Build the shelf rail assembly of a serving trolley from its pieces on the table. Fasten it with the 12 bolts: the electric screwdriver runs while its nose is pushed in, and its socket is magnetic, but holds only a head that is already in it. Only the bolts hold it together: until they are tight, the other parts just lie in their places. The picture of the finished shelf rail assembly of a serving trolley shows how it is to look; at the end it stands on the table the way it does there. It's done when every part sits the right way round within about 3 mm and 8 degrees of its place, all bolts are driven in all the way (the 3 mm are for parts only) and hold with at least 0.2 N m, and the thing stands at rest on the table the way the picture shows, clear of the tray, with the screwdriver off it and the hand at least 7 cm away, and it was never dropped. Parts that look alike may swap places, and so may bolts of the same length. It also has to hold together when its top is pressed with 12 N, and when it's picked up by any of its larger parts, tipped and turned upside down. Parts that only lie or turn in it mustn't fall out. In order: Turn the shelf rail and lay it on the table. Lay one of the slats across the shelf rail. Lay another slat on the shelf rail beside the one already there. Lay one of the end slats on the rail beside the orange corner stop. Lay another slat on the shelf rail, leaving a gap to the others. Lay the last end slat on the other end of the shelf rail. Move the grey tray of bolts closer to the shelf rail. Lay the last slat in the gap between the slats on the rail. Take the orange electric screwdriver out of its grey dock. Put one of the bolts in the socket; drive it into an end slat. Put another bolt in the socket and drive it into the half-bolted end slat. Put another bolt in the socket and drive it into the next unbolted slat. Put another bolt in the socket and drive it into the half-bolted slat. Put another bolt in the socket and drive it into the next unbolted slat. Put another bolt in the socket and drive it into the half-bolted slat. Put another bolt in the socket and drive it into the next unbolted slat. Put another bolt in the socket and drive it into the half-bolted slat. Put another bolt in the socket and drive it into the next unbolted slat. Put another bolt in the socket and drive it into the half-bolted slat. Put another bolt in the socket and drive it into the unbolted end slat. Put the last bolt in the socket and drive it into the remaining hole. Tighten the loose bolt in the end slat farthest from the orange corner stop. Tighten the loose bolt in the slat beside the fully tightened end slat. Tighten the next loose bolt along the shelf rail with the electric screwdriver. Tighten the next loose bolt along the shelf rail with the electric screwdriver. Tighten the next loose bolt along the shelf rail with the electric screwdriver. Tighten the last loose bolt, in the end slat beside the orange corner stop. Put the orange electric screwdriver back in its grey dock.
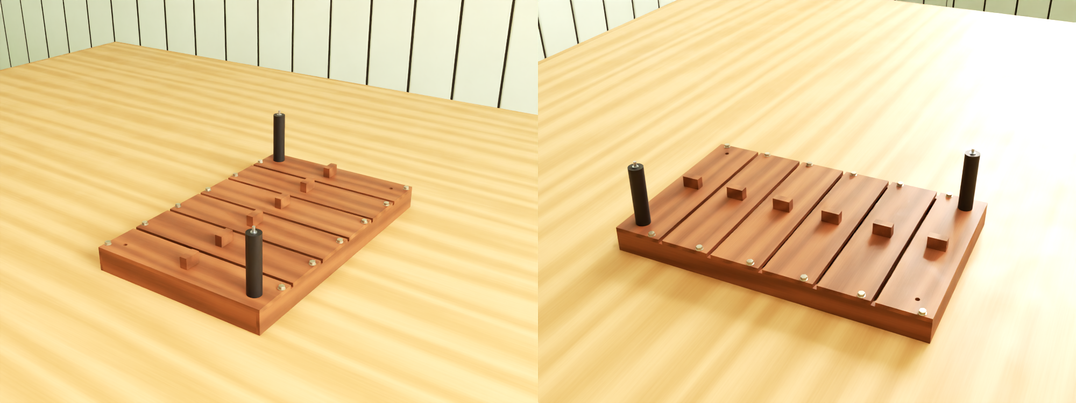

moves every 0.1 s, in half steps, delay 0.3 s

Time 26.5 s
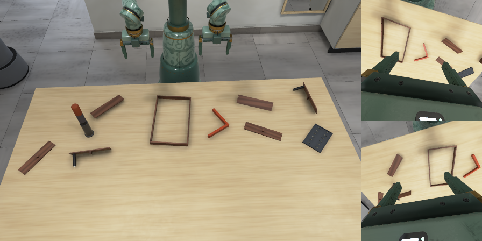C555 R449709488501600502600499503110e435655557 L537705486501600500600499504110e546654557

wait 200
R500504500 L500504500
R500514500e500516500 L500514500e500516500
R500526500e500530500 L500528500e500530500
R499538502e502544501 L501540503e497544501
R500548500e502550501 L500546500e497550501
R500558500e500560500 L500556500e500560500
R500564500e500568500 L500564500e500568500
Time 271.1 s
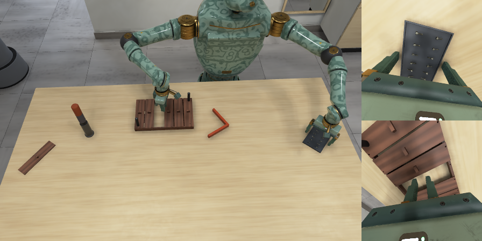C555 R476780467501600499477499403022e433719525 L670797432499600501424499565110e678721500

L499498502500500500460
L499498502500500500490
L499498502500500500490
L499498502500500500490
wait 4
L500498500
hold
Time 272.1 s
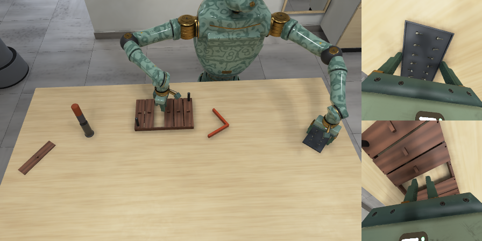C555 R476780467501600499477499403022e433719525 L670797432499600501424499565096e678721500

hold
L500498500
hold
hold
hold
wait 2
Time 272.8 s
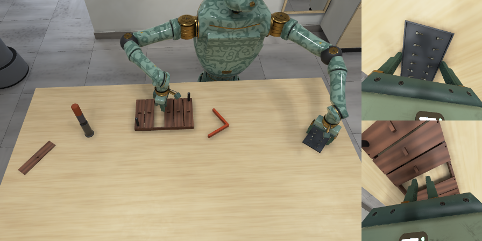C555 R476780467501600499477499403022e433719525 L670797432499600501424499565096e678721500

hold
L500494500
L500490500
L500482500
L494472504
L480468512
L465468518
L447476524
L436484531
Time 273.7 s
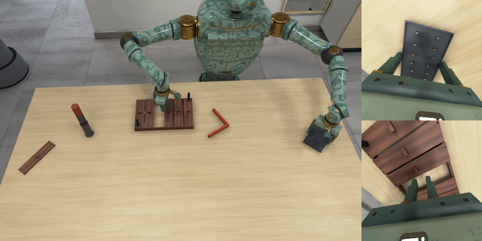C555 R476781467501600499477499403022e433720525 L670795432499600501424499565096e678720500

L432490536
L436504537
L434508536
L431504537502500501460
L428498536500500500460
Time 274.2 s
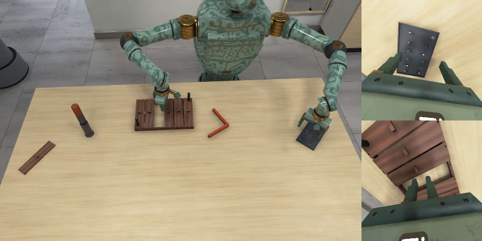C555 R476780467501600499477499403022e433719525 L656790439499600500424499565096e682716503

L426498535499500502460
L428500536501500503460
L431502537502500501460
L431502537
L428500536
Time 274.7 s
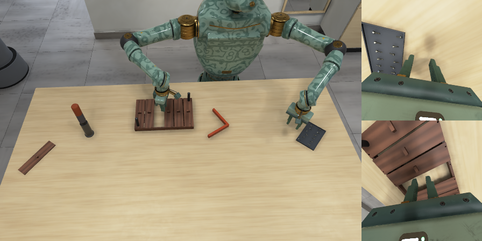C555 R476781467501600499477499403022e433719525 L638791448499600500424500565040e681716503

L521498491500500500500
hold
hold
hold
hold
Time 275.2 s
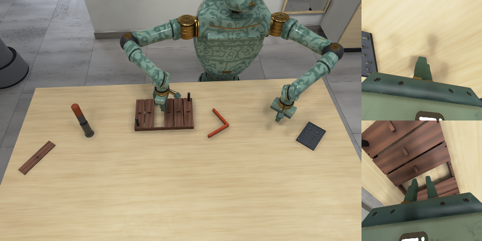C555 R476781467501600499477499403022e433719525 L625791454500600500424500565000e678716500

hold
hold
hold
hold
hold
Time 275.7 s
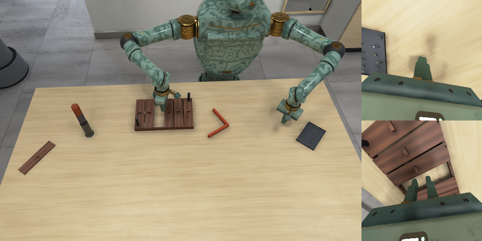C555 R476781467501600499477499403022e432719525 L629791453499600500424499565000e679716501

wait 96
L503498499
L513496494
L527492487500500500540
L551488475500500500540
L572482466500500500540
L587480459500500500540
L594478458500500500540
